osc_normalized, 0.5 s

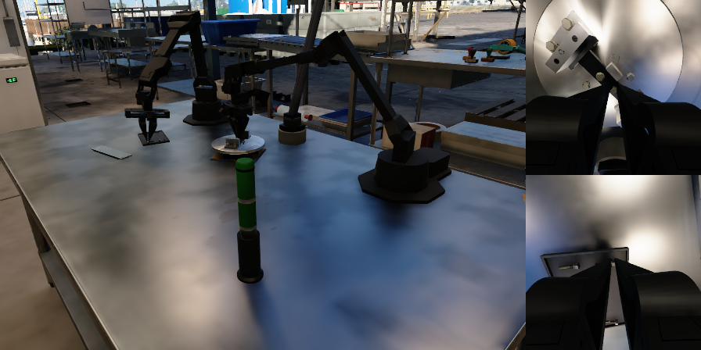R 399 -339 22, 14 -4 -99, 96 -26 14, 3. L 217 -24 66, -3 2 -100, -20 -98 -1, 8. Camera 915 945 438, -58 -71 -40, -77 64 -3

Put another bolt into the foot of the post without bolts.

[0.009, -0.031, -0.001, 0.002, -0.011, -0.001, 1.00, 0.000, 0.000, 0.000, 0.000, 0.000, 0.000, 1.00]
